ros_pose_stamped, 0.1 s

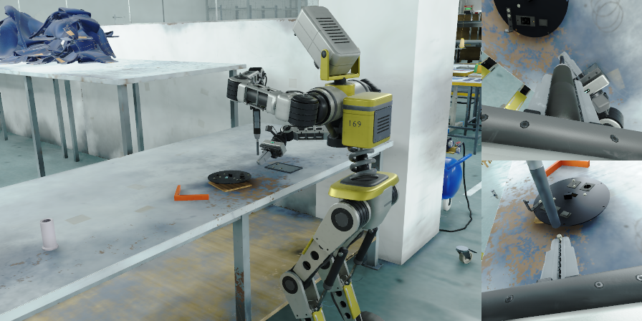R 465 -84 62, 8 89 -46, 100 -9 0, 2. L 467 -73 231, -1 -1 -100, 53 -85 1, 30. Base. Camera -794 1528 649, 62 -73 -27, -77 -64 -3
right_pose: {position: {x: 0.4654, y: -0.0842, z: 0.0625}, orientation: {x: -0.630, y: -0.576, z: -0.384, w: 0.352}}
right_gripper: {position: 0.0019}
left_pose: {position: {x: 0.4666, y: -0.0728, z: 0.2311}, orientation: {x: 0.961, y: 0.276, z: -0.004, w: 0.004}}
left_gripper: {position: 0.0303}
base: {forward: 0.0000, left: 0.0000, turn_left: 0.000}

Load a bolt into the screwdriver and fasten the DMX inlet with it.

right_pose: {position: {x: 0.4651, y: -0.0842, z: 0.0625}, orientation: {x: -0.630, y: -0.576, z: -0.384, w: 0.352}}
right_gripper: {position: 0.0000}
left_pose: {position: {x: 0.4666, y: -0.0729, z: 0.2301}, orientation: {x: 0.961, y: 0.276, z: -0.004, w: 0.004}}
left_gripper: {position: 0.0203}
